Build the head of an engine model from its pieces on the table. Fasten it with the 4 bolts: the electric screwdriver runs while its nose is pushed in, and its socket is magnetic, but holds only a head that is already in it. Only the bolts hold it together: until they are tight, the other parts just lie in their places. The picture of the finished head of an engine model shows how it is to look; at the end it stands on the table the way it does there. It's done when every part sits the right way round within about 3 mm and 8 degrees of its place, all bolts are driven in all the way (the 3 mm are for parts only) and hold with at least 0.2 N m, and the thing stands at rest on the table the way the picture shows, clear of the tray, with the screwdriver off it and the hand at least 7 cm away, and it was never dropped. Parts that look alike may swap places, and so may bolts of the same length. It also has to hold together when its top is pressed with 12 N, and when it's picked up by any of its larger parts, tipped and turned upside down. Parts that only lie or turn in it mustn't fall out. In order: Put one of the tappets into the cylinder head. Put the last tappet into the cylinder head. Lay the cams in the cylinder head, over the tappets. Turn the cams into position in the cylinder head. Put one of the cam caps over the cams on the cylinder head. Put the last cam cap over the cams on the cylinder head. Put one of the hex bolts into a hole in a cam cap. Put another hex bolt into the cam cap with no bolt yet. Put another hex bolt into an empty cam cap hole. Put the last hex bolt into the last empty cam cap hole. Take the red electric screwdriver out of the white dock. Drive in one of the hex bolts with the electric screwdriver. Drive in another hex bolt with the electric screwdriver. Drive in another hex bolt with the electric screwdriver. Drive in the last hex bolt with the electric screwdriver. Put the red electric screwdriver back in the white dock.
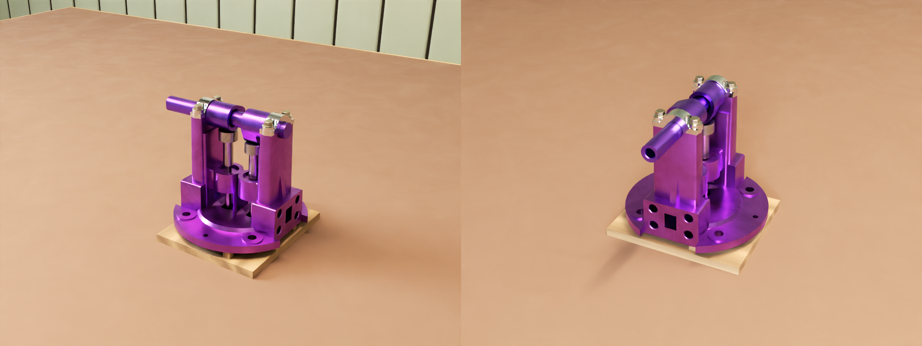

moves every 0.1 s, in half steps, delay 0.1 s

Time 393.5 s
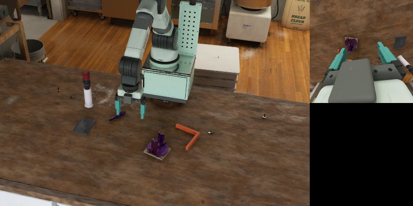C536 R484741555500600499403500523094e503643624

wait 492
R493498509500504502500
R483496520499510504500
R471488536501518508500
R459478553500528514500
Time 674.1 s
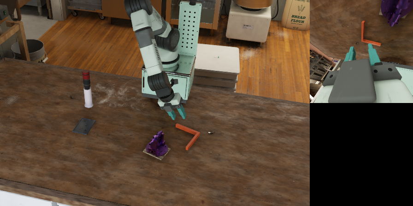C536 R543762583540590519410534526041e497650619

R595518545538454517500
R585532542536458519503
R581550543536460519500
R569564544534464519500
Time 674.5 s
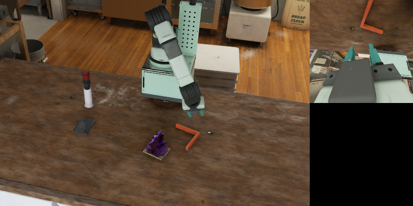C536 R562767592516583553402517503044e518663605

R559574544534464519500
R549576543530468518500
R545576540528470518500
R546572536526472518500
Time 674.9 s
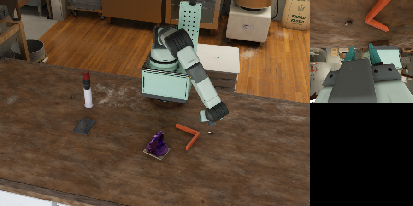C536 R574782602489569572402505480044e539687596

R538566529522476513500
R528562520515484508500
R517552510507490505500
R508540503
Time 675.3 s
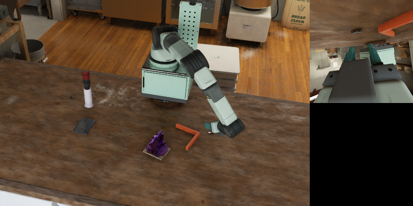C536 R581796607472556578406500466044e553707596

R502526500500500500500
R500514502
R502506500
R500502500500500500500
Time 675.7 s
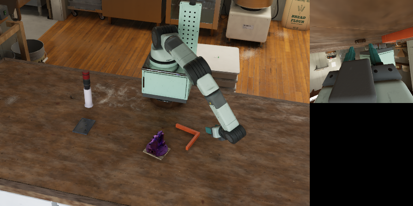C536 R582801608471555578406500465044e554710597

R500500500
hold
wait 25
R500504500
R500508500
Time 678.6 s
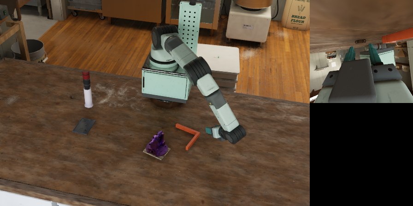C536 R582801608471555578406500465044e554710597

R500512502
R498514502
R498512502
R500508500
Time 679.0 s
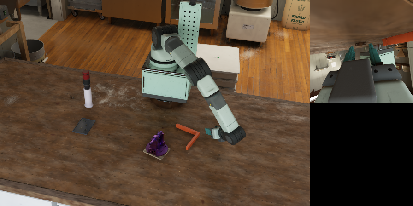C536 R581804608471555578406500465044e554712597

hold
hold
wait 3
Re508498503
hold
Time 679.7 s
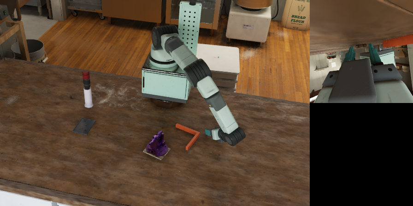C536 R582804608471555578406500465044e555713597

hold
hold
R500500500500500500460
R500500500500500500460
R500500500500500500460
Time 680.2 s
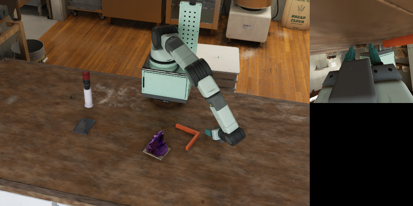C536 R582804608471555578406500465039e555712597

R500500500500500500468
hold
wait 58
R500496500
R500486500
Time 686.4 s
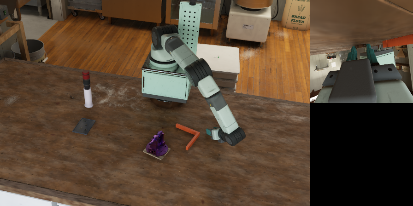C536 R582804608471555578406500465031e555712597

R499472496498502498500
R489456488495506495500
R477448479485514490500
R458444464474524480500
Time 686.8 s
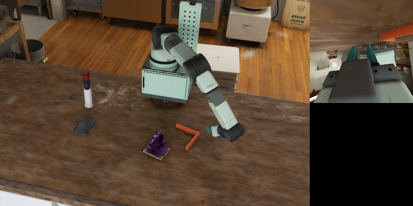C536 R579796606477560576405502469031e550701596

R443446456467530475500
R431452454459534476500
R427462458454536482500
R427470460453536488500
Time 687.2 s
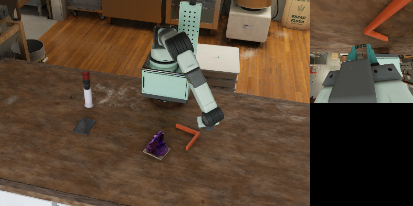C536 R566786596505582558401512491031e527675599

R427476460452536494500
R424482462450536499500
R422488465449534503500
R425492470451534507500
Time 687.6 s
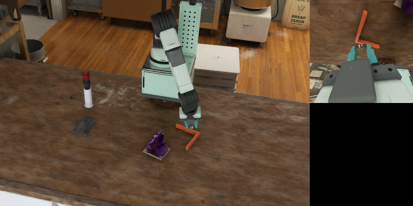C536 R550782588517596522402515512031e514656610

R427494472450534511500
R430494479451532518500
R434492483454530524500
R437488486458530529500
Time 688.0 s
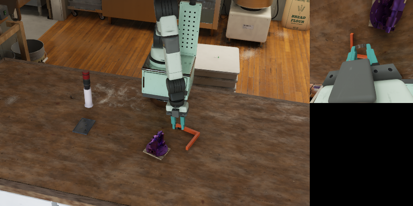C536 R534781584506598484405511530031e523646619

R439484486460528531500e639496529
R443482488461528533500
R447484491465526534500
R457498492470522530500
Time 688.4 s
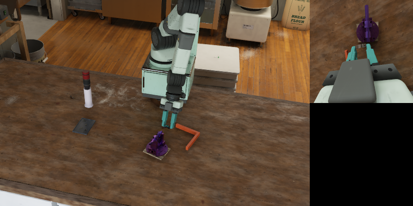C536 R522777581480589459412502547031e550647625

R467512494476518525500
R482524496486510514500
R494528497493504507500
R500522500
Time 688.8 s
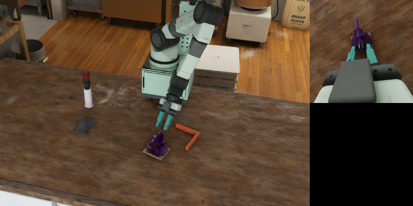C536 R517781581466580451416498555031e564658623

R502510500
R502504500
hold
hold
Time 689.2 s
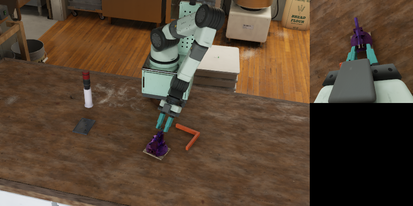C536 R518782581466580451416498554031e564659622

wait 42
R500504500
R500508498
R502508498
R502508500
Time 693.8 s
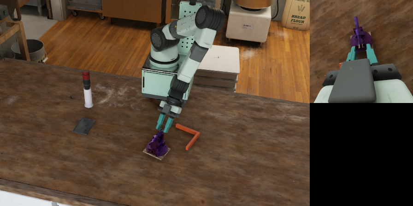C536 R518783580466580451416498554031e565660621

hold
R500504500
R500504500
R500504500
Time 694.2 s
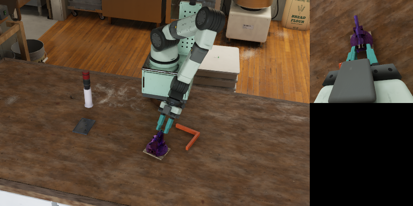C536 R518785580466580451416498554031e565661620

R500504500
R500504500
R500504500
R500504500
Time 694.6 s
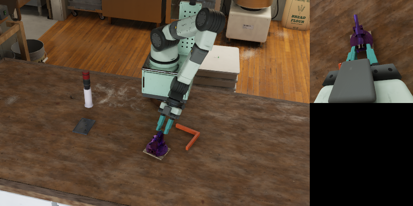C536 R518785580466580451416498554031e565662620

R500504500
hold
hold
R500500500
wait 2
R500500500500500500515e467488488
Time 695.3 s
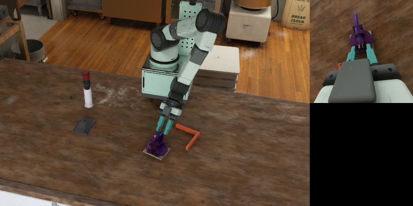C536 R518786580466580451416498554031e565663619

R500500500500500500508
hold
hold
hold
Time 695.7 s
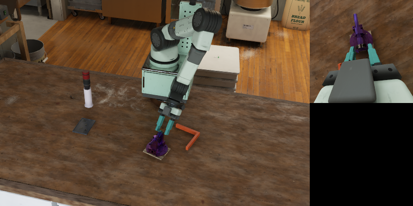C536 R518786581466580451416498554039e561661618

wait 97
R500496500
R502484502
R499468504
R494448501504500501500
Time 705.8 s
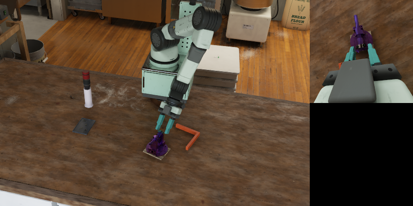C536 R518783581466580451416498554039e561658620

R486430498508502499500
R473414502516506500500
R462404509522508501500
R462402513524508499500
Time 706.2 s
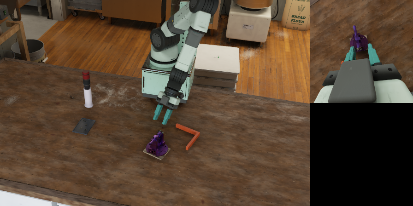C536 R513765582465585461418492557039e557643634

R460398513524508499500
R456400510524508499500
R448400511524510501500
R441410520524510499500e478476529
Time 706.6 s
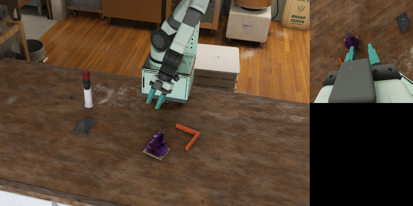C536 R503744584464591479421483559039e557636648

R433422533524508499500
R425436546523508497500
R422452558521506495504
R418476568517506492500
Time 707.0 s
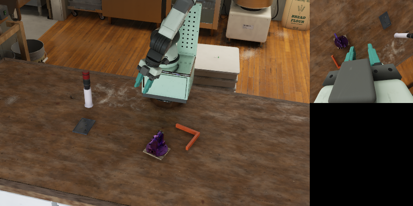C536 R488730594466594495424476560039e547630652

R415492573515506492500
R413498575513504492500
R416498571511504493500
R418498572511504493500
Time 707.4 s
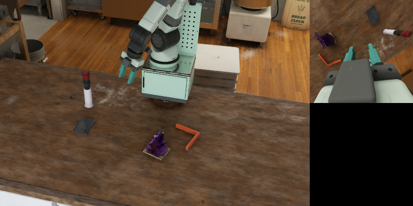C536 R473729607472596504424475560043e538627653

R422500572513504492500
R421502574513504492503
R419502574511504491500e455508472
R419500574511502491500
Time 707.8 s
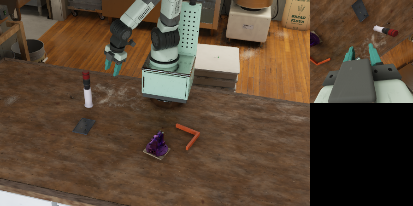C536 R453729625479597515424474560046e524627649

R421500576513502492497
R419500576513504492500
R417500576511504491500
R419498578511504491500
